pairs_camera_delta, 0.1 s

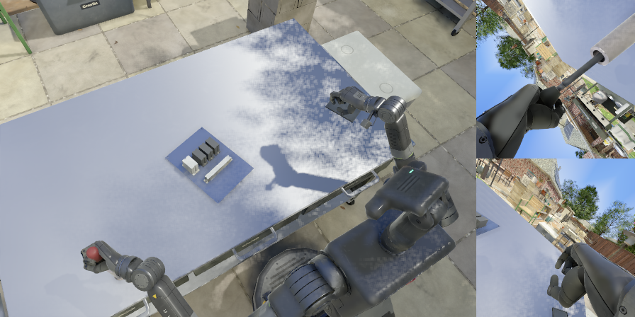R 370 -199 1274, -33 19 92, -62 -78 -7, 5, tips 17 32 106, 18 62 108, 6 44 74, -10 41 66, -21 39 60. L -460 308 956, -94 33 -12, 34 75 -57, 0, tips 35 -63 103, 20 -36 69, 5 -35 69, -9 -31 65, -22 -30 62. Base. Camera 1244, 4 -50 -87

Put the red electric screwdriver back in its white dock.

R: position x=+0 y=+0 z=+0 rotation rx=-0.1 ry=-0.1 rz=+0.0 grip=-1 thumb thumb_x=+0 thumb_y=+0 thumb_z=+0 index index_x=+0 index_y=+0 index_z=+0 middle middle_x=+0 middle_y=+0 middle_z=+0 ring ring_x=+0 ring_y=+0 ring_z=+0 little little_x=+1 little_y=+1 little_z=-1 | L: position x=-2 y=+20 z=+35 rotation rx=+0.1 ry=+0.2 rz=-0.1 thumb thumb_x=-1 thumb_y=-2 thumb_z=-1 index index_x=+1 index_y=-7 index_z=-13 middle middle_x=+0 middle_y=-12 middle_z=-9 ring ring_x=-1 ring_y=-11 ring_z=-9 little little_x=+0 little_y=-11 little_z=-15 | base forward=+0 left=+0 turn_left=+0.0
